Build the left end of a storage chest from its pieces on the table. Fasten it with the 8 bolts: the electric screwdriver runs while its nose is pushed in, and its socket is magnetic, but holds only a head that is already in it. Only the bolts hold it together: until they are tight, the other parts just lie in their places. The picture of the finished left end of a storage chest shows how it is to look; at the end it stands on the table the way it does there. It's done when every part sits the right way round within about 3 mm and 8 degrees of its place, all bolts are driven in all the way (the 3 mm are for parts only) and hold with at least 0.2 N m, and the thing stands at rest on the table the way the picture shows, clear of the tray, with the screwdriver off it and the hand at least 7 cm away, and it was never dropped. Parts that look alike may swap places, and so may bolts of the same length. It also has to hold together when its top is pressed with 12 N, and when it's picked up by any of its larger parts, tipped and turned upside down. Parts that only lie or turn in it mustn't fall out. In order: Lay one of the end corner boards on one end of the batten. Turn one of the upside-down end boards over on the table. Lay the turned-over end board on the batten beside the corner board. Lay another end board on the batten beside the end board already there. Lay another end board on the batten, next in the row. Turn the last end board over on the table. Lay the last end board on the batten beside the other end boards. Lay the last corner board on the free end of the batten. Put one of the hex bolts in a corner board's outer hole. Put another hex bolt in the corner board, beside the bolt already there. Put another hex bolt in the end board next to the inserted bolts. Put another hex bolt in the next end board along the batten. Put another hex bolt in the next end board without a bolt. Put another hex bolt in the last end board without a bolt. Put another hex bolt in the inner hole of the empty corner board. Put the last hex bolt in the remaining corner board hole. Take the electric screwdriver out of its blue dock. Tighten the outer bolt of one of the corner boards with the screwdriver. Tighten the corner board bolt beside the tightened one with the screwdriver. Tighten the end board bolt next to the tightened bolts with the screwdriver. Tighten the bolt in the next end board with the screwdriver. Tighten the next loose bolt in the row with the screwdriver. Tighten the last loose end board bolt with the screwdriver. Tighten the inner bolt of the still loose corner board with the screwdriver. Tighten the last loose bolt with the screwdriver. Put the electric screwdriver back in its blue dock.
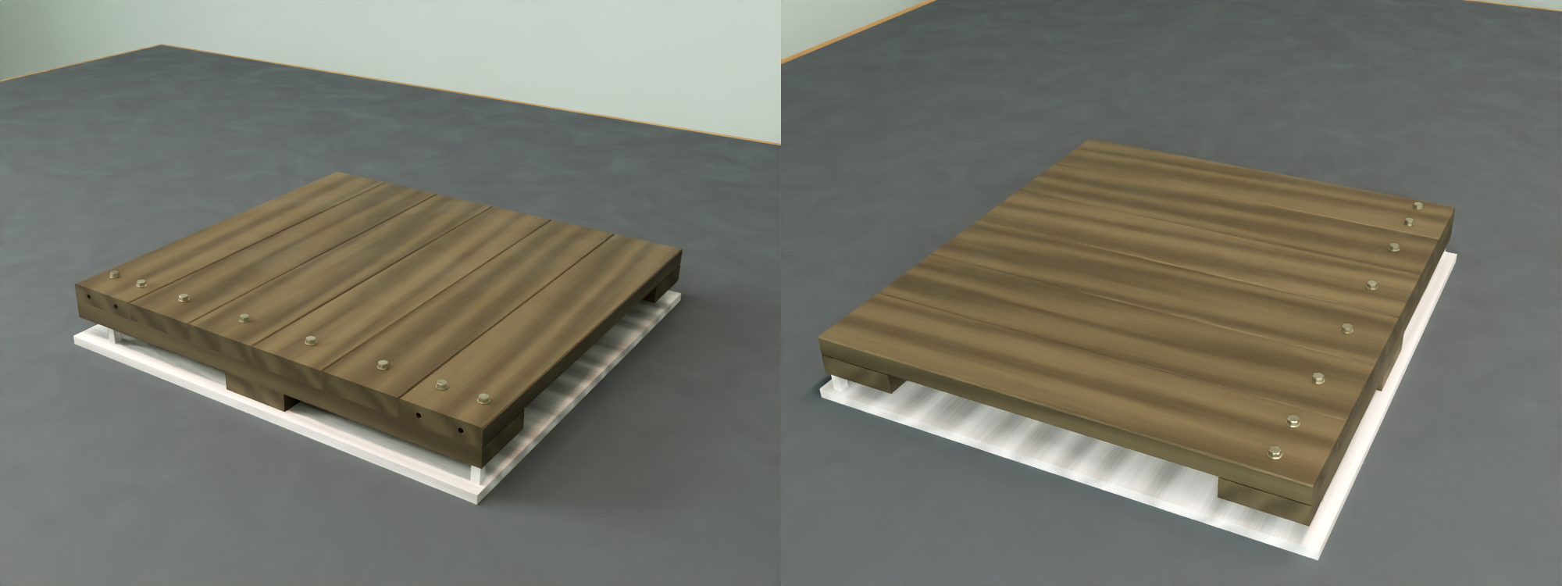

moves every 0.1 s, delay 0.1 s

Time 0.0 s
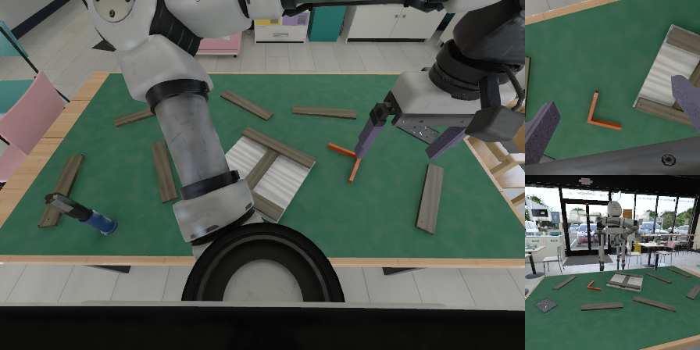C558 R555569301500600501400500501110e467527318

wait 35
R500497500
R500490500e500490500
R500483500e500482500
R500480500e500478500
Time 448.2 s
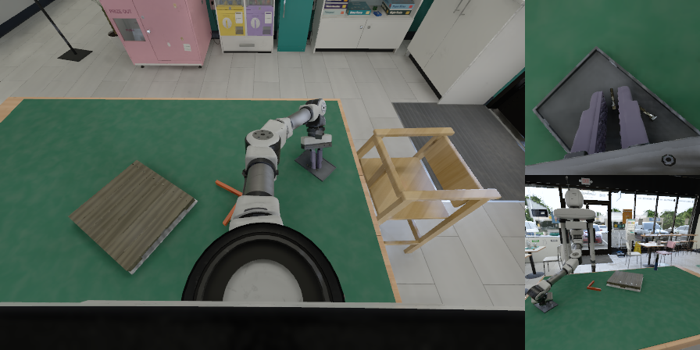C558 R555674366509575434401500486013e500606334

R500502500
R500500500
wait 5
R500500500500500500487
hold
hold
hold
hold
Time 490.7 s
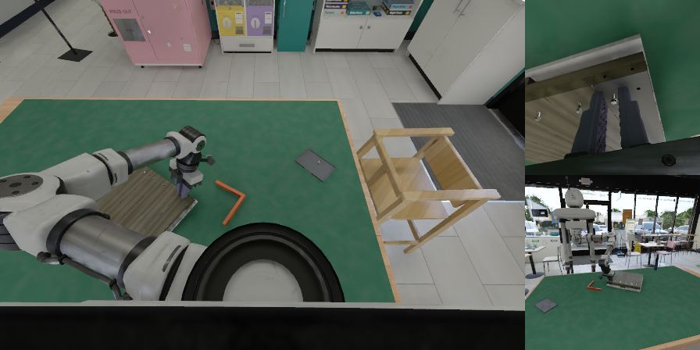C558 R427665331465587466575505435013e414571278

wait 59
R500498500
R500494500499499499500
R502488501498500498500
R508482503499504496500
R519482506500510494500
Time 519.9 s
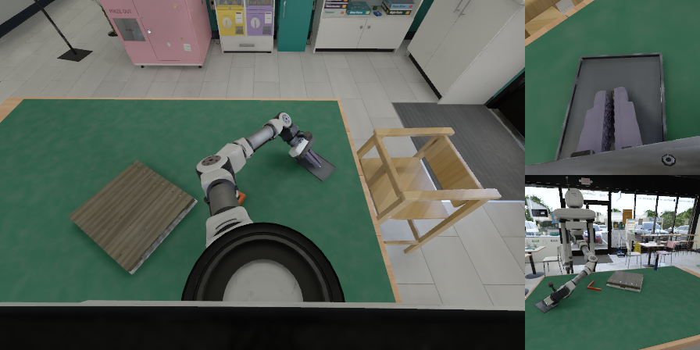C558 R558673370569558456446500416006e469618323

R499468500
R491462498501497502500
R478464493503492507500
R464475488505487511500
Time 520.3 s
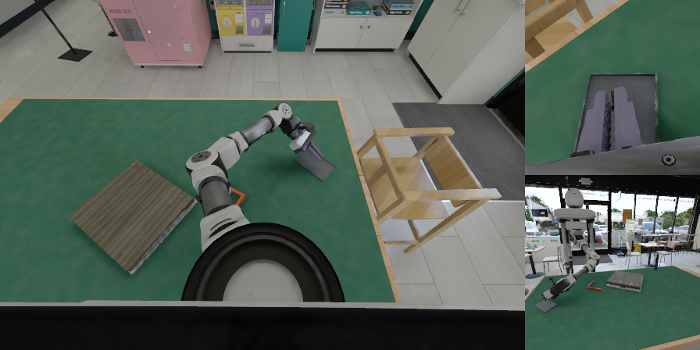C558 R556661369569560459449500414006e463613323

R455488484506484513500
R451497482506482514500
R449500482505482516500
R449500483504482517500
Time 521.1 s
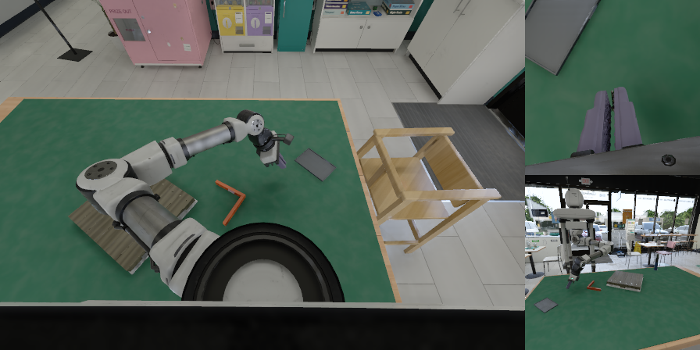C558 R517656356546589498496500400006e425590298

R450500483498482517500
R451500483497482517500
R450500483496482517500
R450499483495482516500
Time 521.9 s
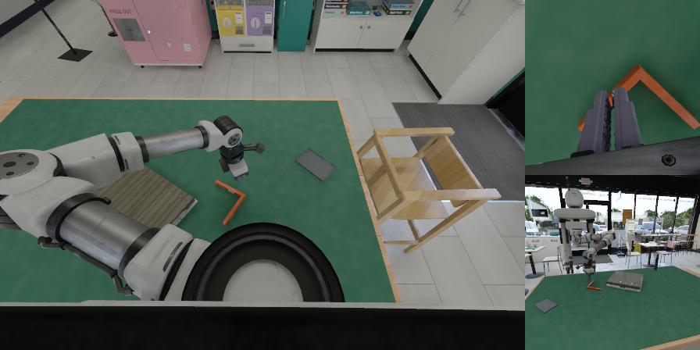C558 R477656342500600499546499411006e417564283

R450500483491482514500
R450501483490482514500e500490495
R449501483488482513500
R451500483488482512500
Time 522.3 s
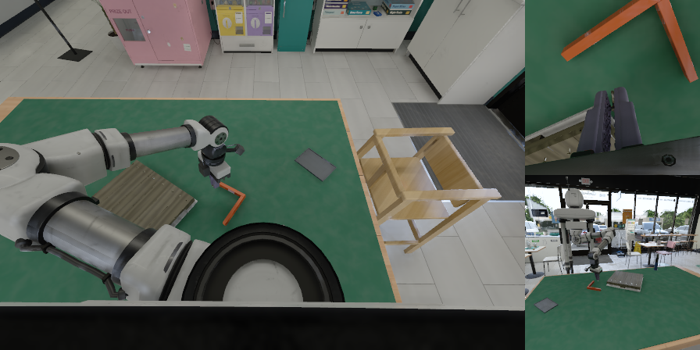C558 R456656335483597484568500426006e417558280

R453499484488483511500
R460500486489485509500
R468500489491489506500
R478504492494492504500
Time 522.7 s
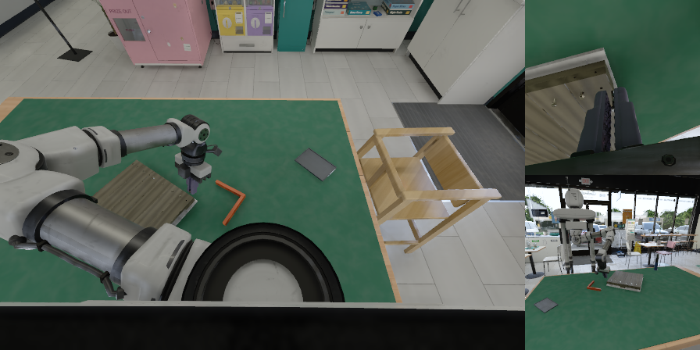C558 R438656329476590464583499444006e417556280

R487508495496495503500
R494512498
R498513500
R500511500
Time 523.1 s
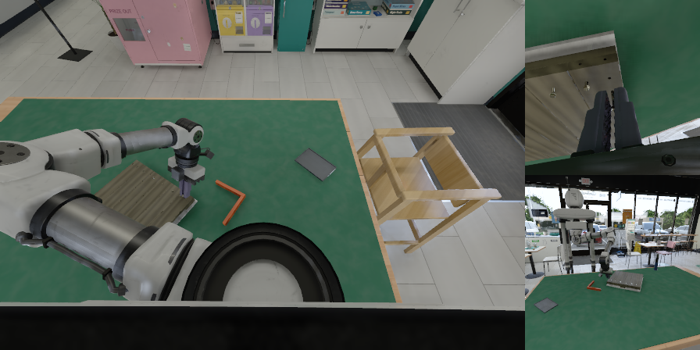C558 R433659328475587458586500449006e417558282

hold
hold
hold
hold
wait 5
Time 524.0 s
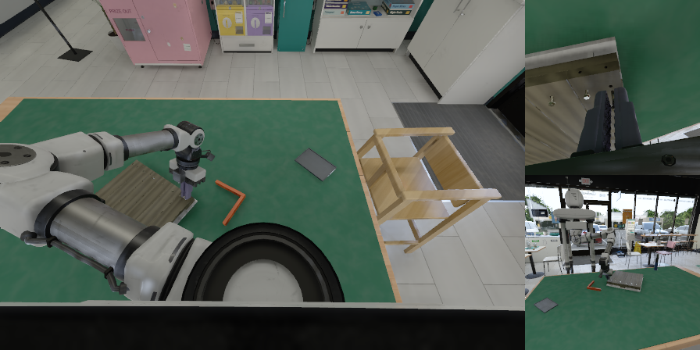C558 R433661328476588458586500449006e417559282

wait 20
R499501500
R499502500
R499502499500500501500
R499502499
R499503499
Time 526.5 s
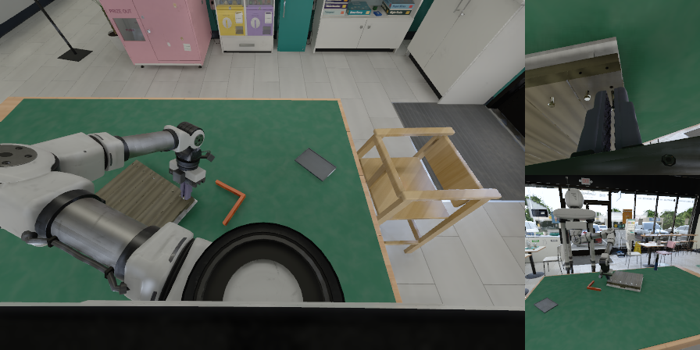C558 R433662327475587458586500449006e417560282

R500503500
R500503500
R500503500
hold
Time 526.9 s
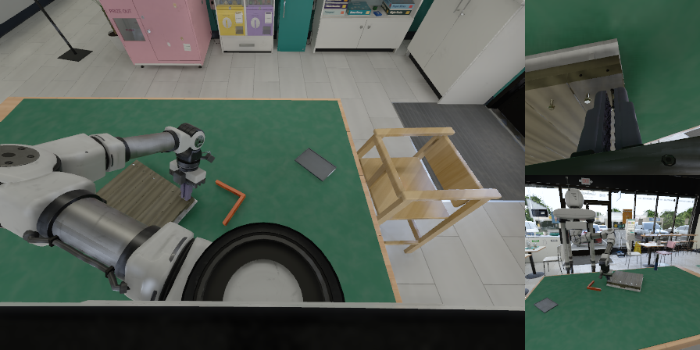C558 R432663327475587458586500449006e417560283

R500503500
hold
R500504500
R500504500501500500500
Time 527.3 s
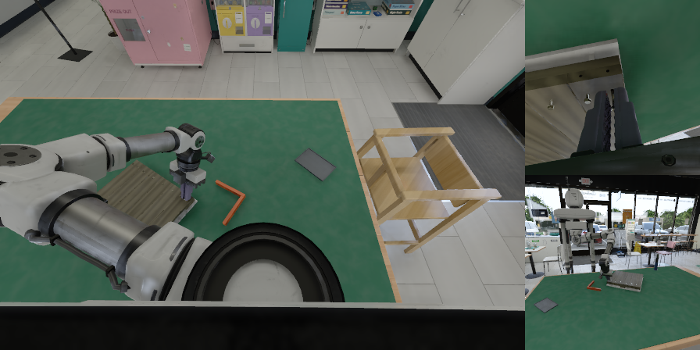C558 R432663327474587458586500449006e417561283

hold
hold
hold
hold
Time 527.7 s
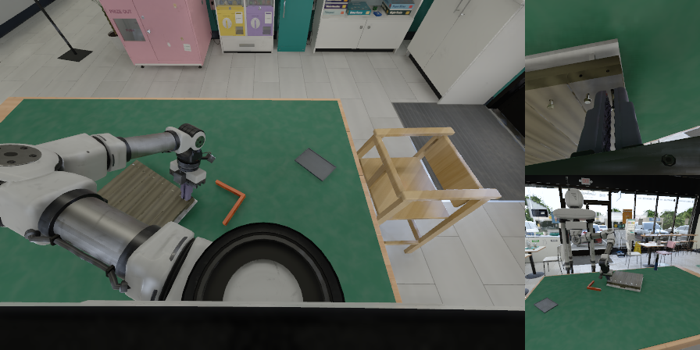C558 R432663327474587458586501449006e417561283

hold
hold
R501503501
hold
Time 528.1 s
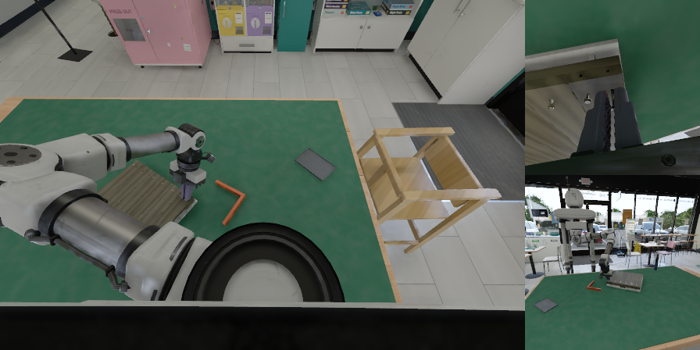C558 R432663327474587458586501449006e417561283

hold
hold
hold
hold
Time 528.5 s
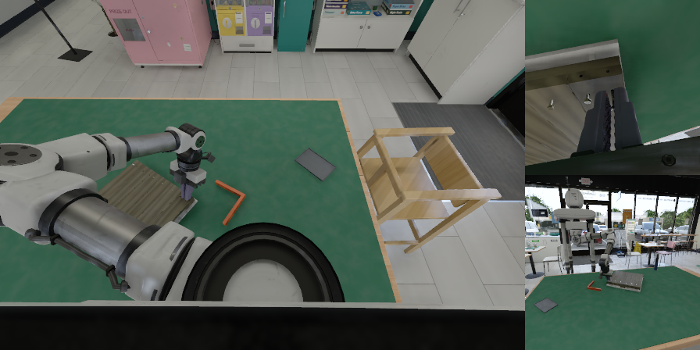C558 R432663328474587458586501449006e417561283

hold
hold
hold
hold
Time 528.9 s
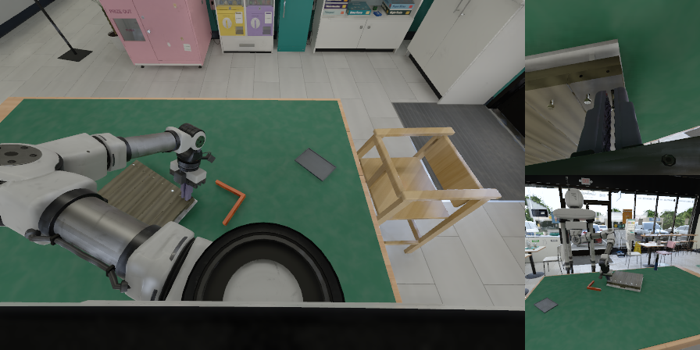C558 R432663328474587458586501449006e417561283

hold
hold
hold
R501503500
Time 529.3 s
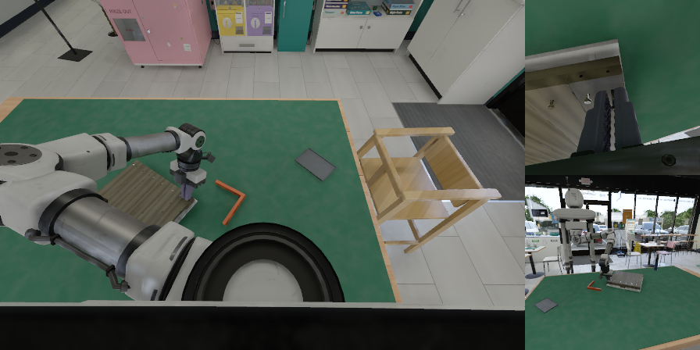C558 R432663328474587458586501449006e417561283

R500503499
R500503498
hold
R499503499
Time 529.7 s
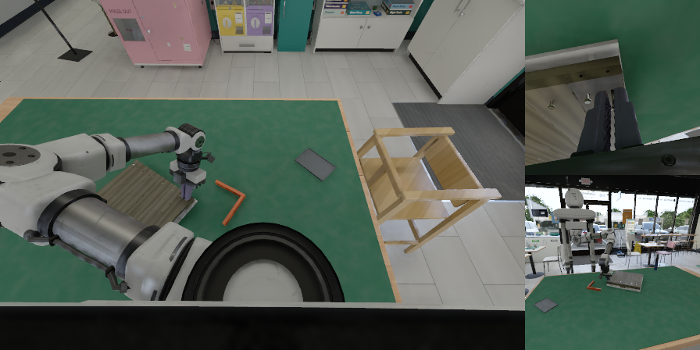C558 R432663327474587459586501449006e417560283

hold
R499503500
R500503500
R500503501
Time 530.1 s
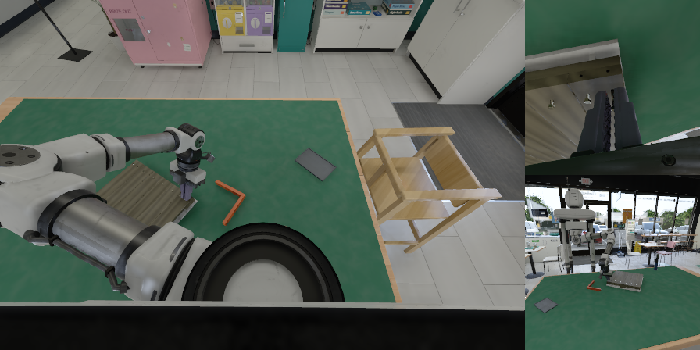C558 R432663327474587458586501449006e417560283

R501503501
hold
hold
hold
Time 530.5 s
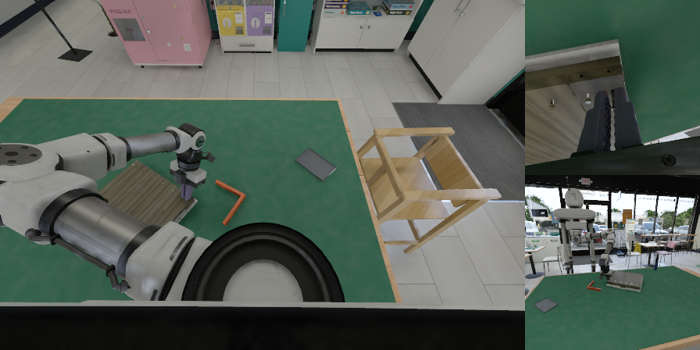C558 R432663328474587458586501449006e417561283

hold
hold
hold
hold
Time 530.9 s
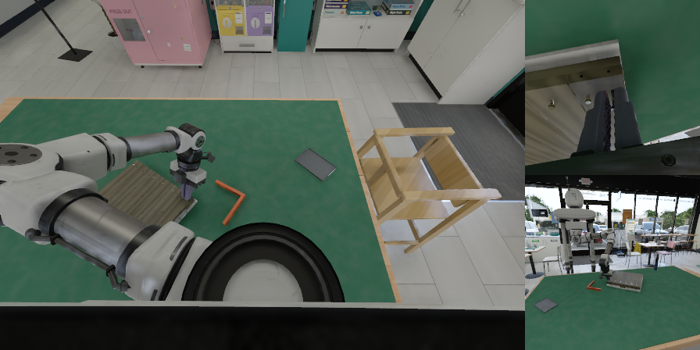C558 R432663328474587458586501449006e417561283

hold
R501503501
R501503502
hold
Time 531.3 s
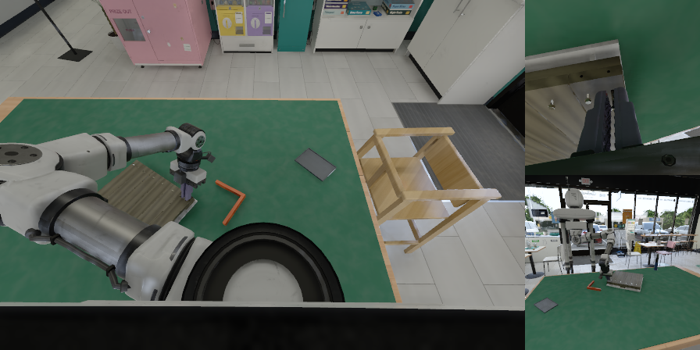C558 R433663328474587458586501449006e417561283

R501501501
R502500500
hold
R501500500
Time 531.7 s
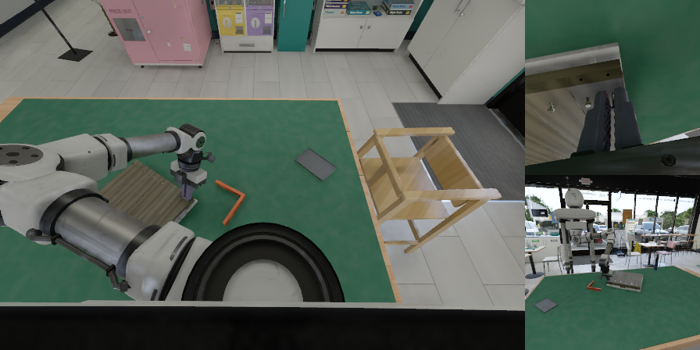C558 R433664328474587459586501449006e417561283

R500500499
hold
hold
R500501500
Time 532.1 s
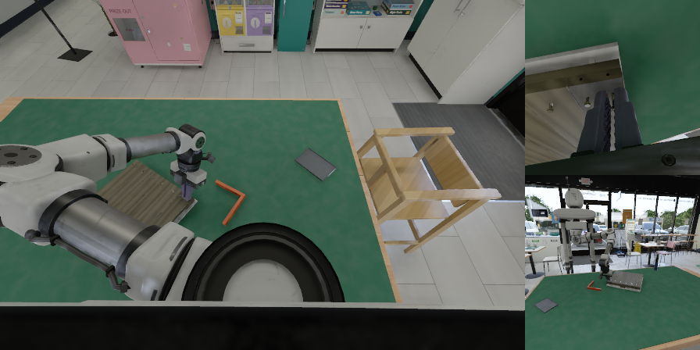C558 R433664327474587459586501449006e417561283

hold
hold
hold
hold
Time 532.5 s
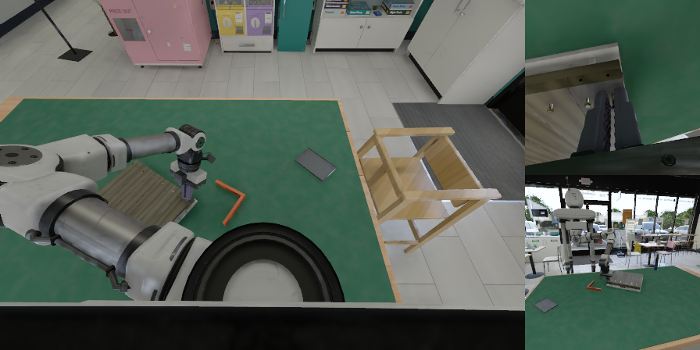C558 R433664328474587459586501449006e417561283

hold
hold
hold
R500501500
R500502500
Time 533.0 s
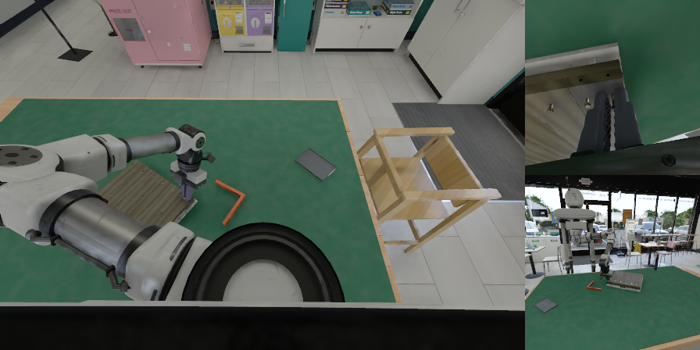C558 R433664328474587459586501449006e417561283

R500502500500500500514
R500501500500500500507
hold
hold
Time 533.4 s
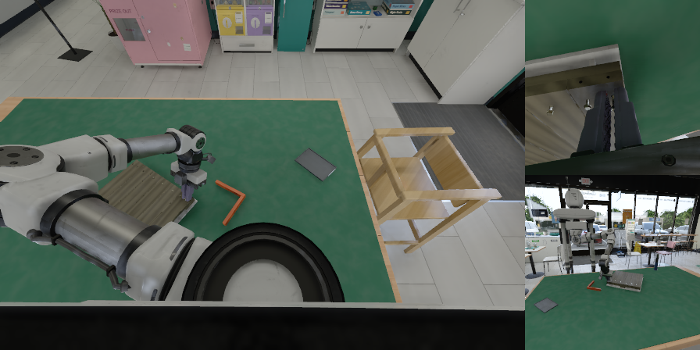C558 R433665328474587459586501449006e417561283

hold
hold
hold
hold
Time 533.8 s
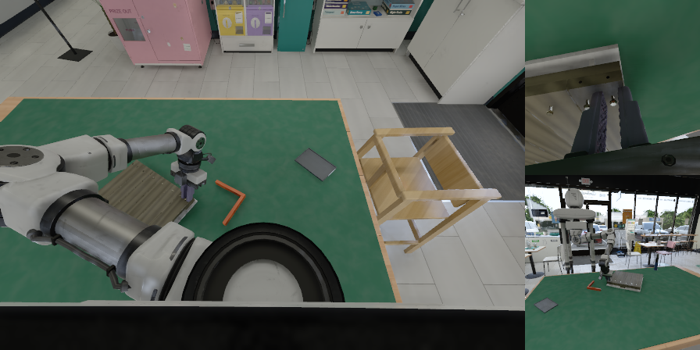C558 R433665327474587459586501449013e417561283

hold
hold
hold
hold
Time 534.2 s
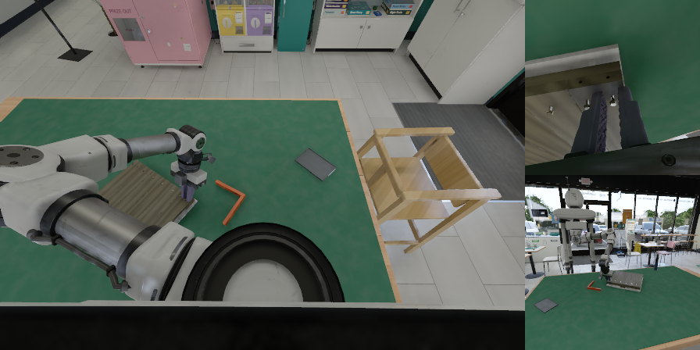C558 R433665328474587459586501449013e417561283

hold
hold
hold
hold
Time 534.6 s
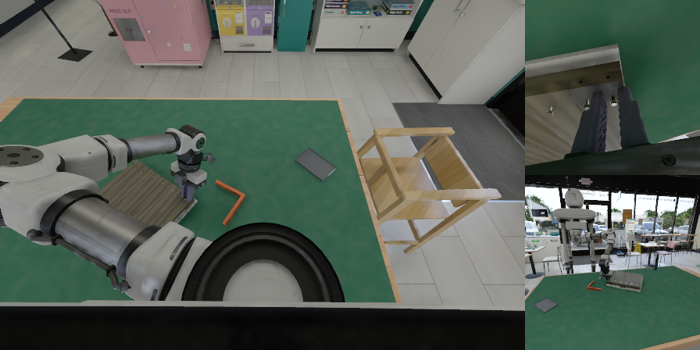C558 R433665328474587459586501449013e417561283

hold
hold
hold
hold
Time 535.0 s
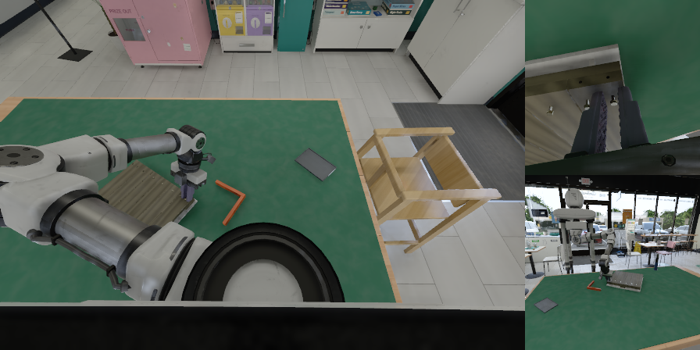C558 R433665328474587459586501449013e417561283

hold
hold
hold
hold
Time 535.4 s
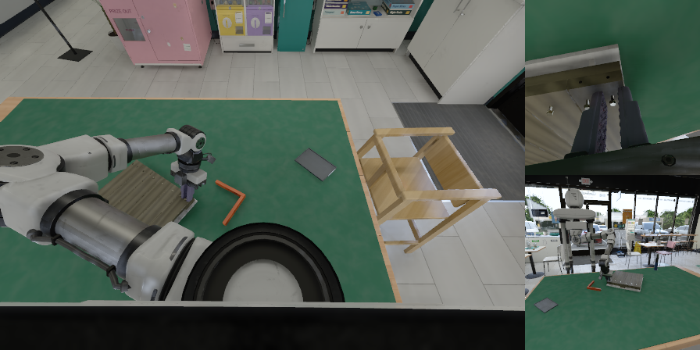C558 R433665328474587459586501449013e417561283

hold
hold
hold
hold
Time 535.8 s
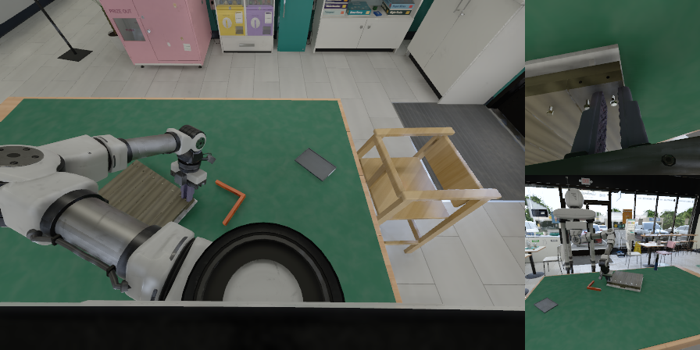C558 R433665328474587459586501449013e417561283

hold
hold
hold
hold
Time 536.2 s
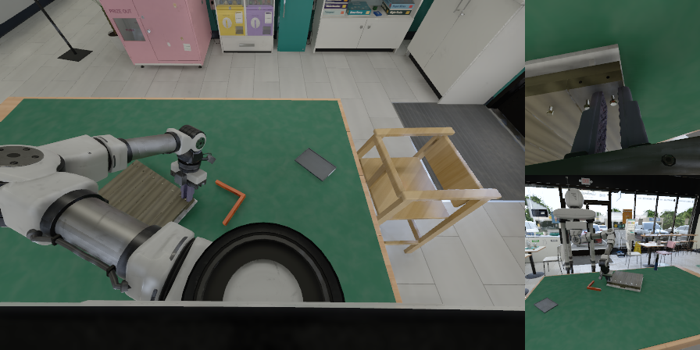C558 R433665328474587459586501449013e417561283

hold
hold
hold
hold
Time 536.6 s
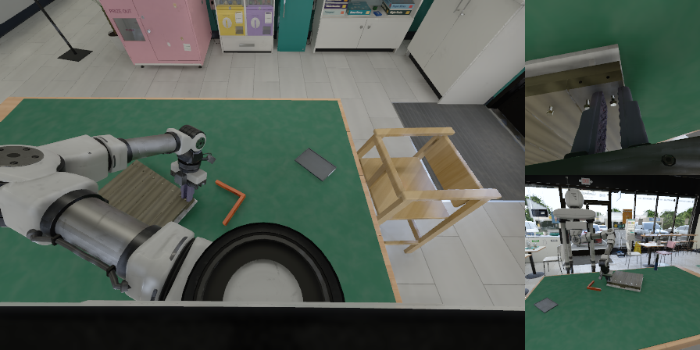C558 R433665328474587459586501449013e417561283

hold
hold
hold
hold
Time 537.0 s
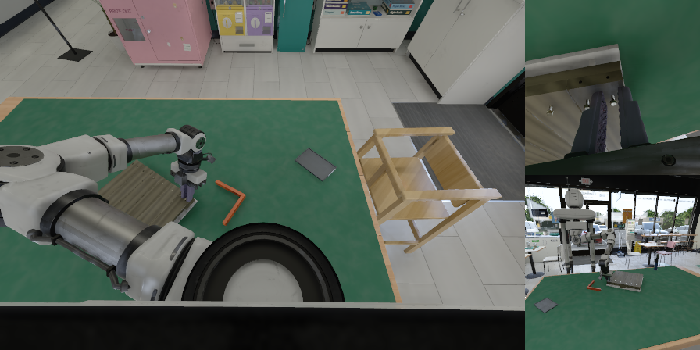C558 R433665328474587459586501449013e417561283

hold
hold
hold
hold
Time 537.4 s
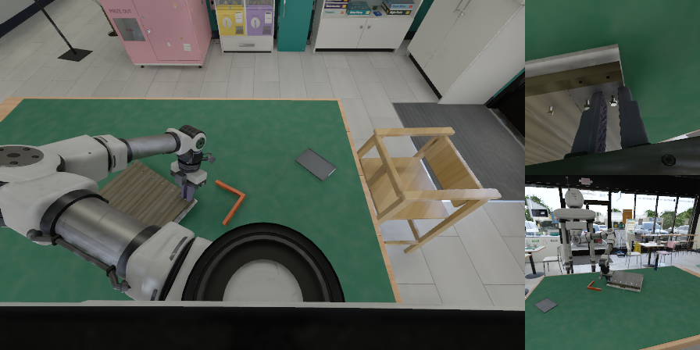C558 R433665328474587459586501449013e417561283

hold
hold
hold
hold
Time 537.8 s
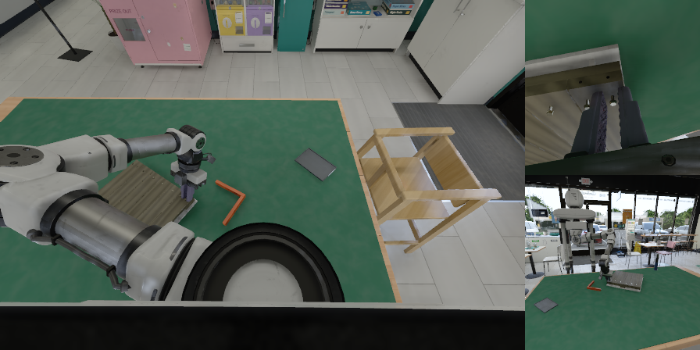C558 R433665328474587459586501449013e417561283

hold
hold
hold
hold
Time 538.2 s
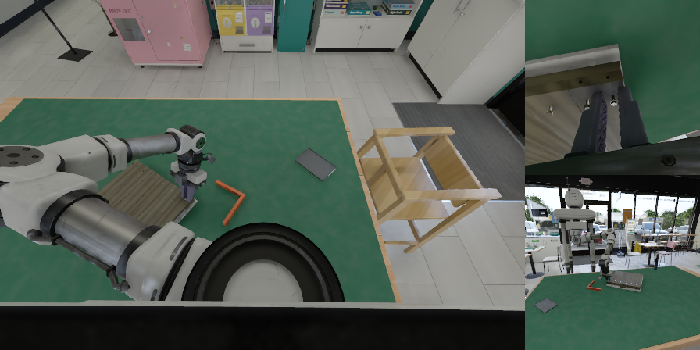C558 R433665328474587459586501449013e417561283

hold
hold
hold
hold
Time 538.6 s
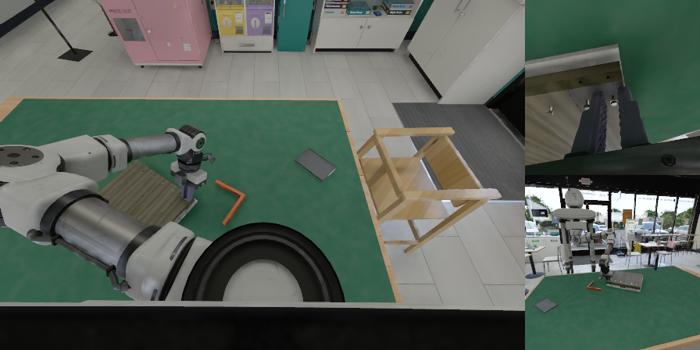C558 R433665328474587459586501449013e417561283

hold
hold
hold
hold
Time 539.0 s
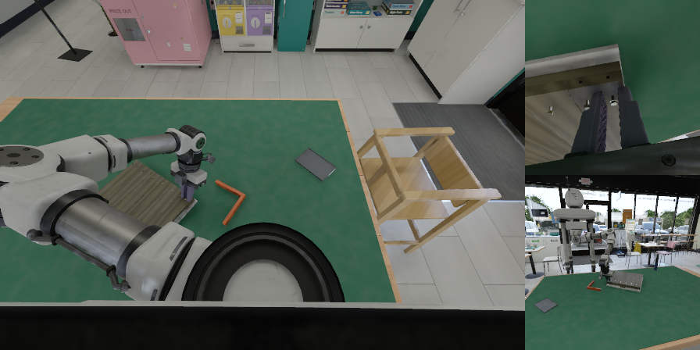C558 R433665328474587459586501449013e417561283

hold
hold
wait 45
R500499500
R500495500
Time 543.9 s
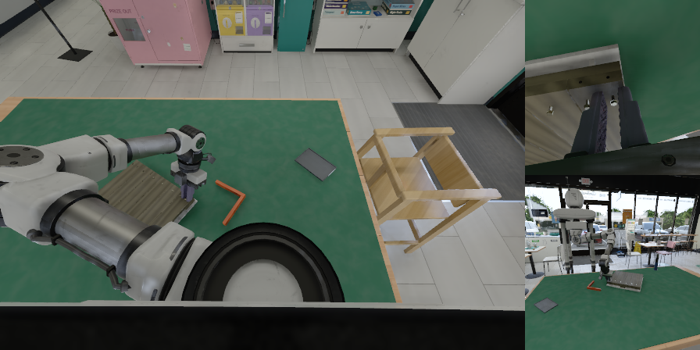C558 R433665328474587459586501449013e417561283

R500490499
R500482499
R500477499
R500478500
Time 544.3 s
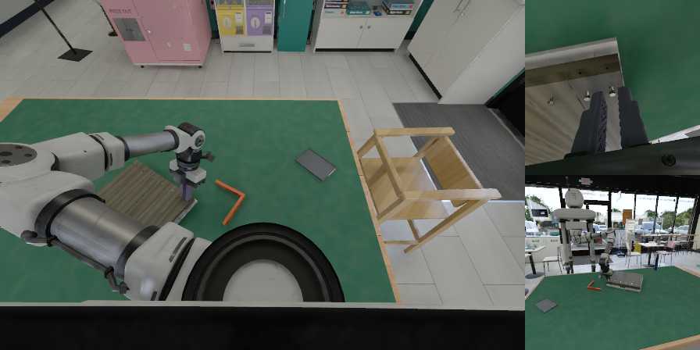C558 R433661327474587459586501449013e417559282

R500486500
R500493501
hold
hold
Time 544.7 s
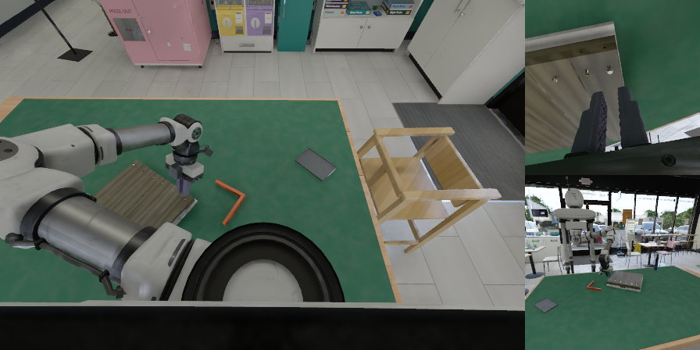C558 R433654327474587459586501449013e417554280

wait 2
B500501500
B499505500
B498511500
B496517500
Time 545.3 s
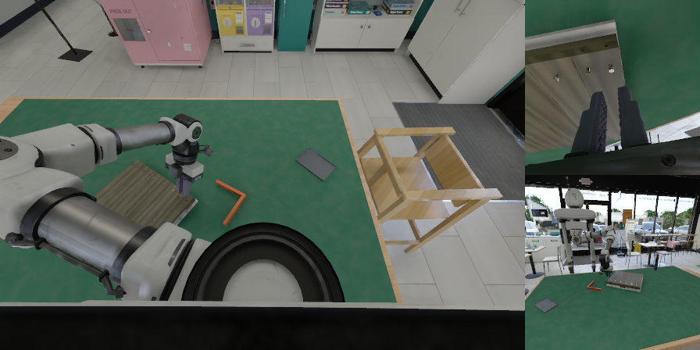C558 R432654327474587459586501449013e418554281

B495523500
B494527500
B494532500
B493535500
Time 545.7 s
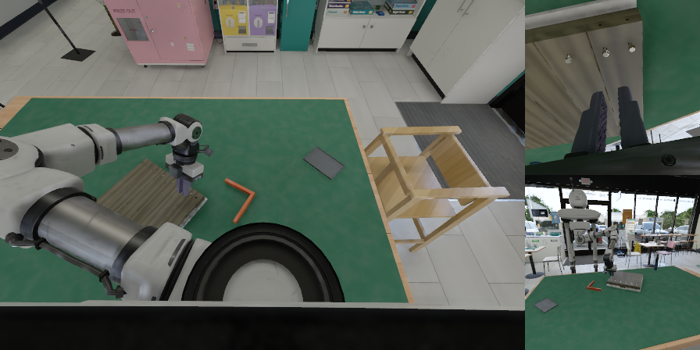C558 R433654327474587459586501449013e419554281

B492539500
B491541500
B491544500
B491545500
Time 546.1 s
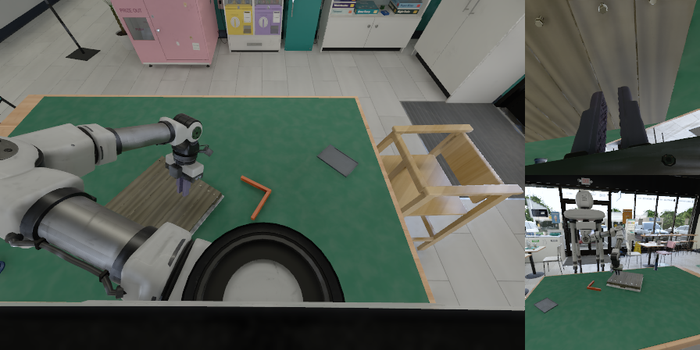C558 R433654327474587459586501449013e420554281

B491545501
B491545501
B491544500
B491543500
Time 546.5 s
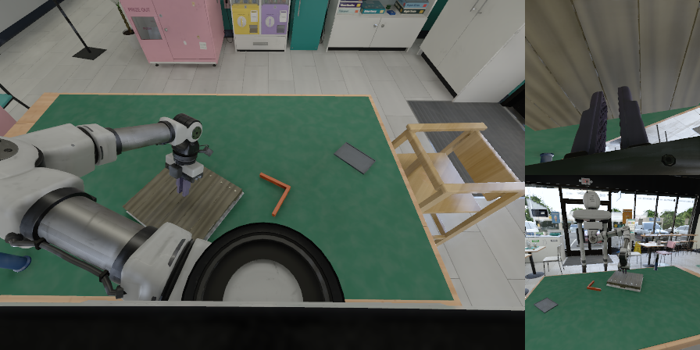C558 R433654327474587459586501449013e420554281

B492540500
B492537500
B493534500
B494530500
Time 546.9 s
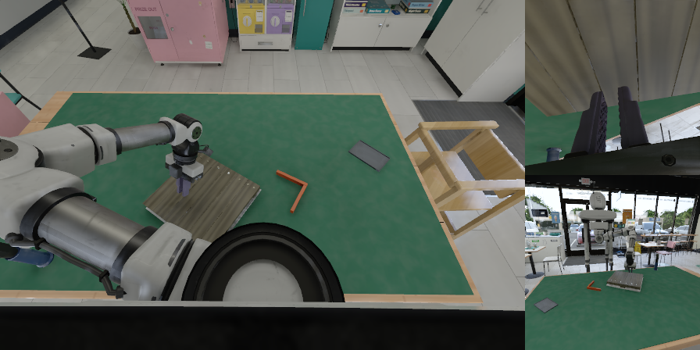C558 R433654327475587459586501449013e419554281

B495525500
B496519500
B497514500
B498508500
